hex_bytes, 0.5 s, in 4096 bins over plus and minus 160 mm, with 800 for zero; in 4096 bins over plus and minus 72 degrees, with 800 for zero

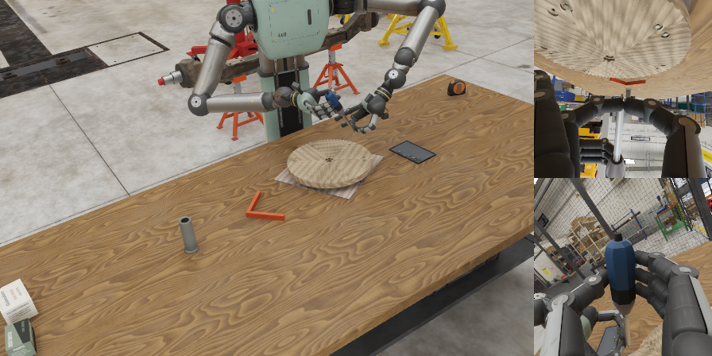R 141 765 1643, 70 -14 -70, -56 49 -67, 25, tips 0 -23 145, 23 20 147, 0 19 146, -23 19 146. L 221 903 1683, -67 63 -39, 50 0 -86, 0, tips 0 10 129, 23 -91 139, 0 -6 130, -23 -90 139. Base. Camera 1801, -6 53 84, 99 11 0

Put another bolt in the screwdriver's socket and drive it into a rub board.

8968127CE80B7F47FFEB780080080080080080080080080080080080093584E75F7FD80B7F1EE88008107F98007FE7F08007F27FE8007BA7C3800800800
